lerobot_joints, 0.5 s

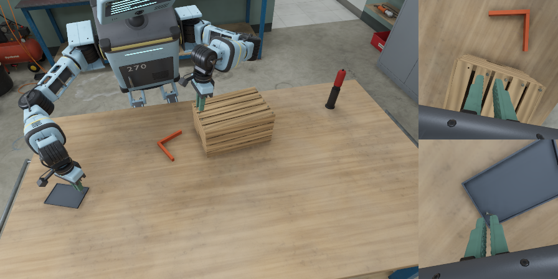R joints 101 45 -71 70 75 -90 64, 609 -381 49, -1 0 -100, -67 -74 1, 8. L joints 121 37 -72 97 96 -100 -23, 525 157 241, 2 -15 -99, -100 -9 0, 16. Torso joints 367. Base. Camera 1342 -26 931, -66 17 -73, 30 95 -4
{"right_j1.pos": 100.5, "right_j2.pos": 45.4, "right_j3.pos": -70.5, "right_j4.pos": 69.6, "right_j5.pos": 75.3, "right_j6.pos": -90.4, "right_j7.pos": 64.2, "right_grip.pos": 7, "left_j1.pos": 120.5, "left_j2.pos": 36.7, "left_j3.pos": -72.1, "left_j4.pos": 97.3, "left_j5.pos": 96.3, "left_j6.pos": -100.3, "left_j7.pos": -23.1, "left_grip.pos": 15, "t1.pos": 367.2, "forward.pos": 0.0, "left.pos": 0.0, "turn_left.pos": 0.0}

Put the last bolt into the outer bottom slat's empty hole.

{"right_j1.pos": 98.8, "right_j2.pos": 45.6, "right_j3.pos": -67.3, "right_j4.pos": 70.6, "right_j5.pos": 73.8, "right_j6.pos": -92.0, "right_j7.pos": 92.8, "right_grip.pos": 8, "left_j1.pos": 120.5, "left_j2.pos": 36.7, "left_j3.pos": -72.1, "left_j4.pos": 97.3, "left_j5.pos": 96.2, "left_j6.pos": -100.2, "left_j7.pos": -23.1, "left_grip.pos": 15, "t1.pos": 367.3, "forward.pos": 0.0, "left.pos": 0.0, "turn_left.pos": 0.0}
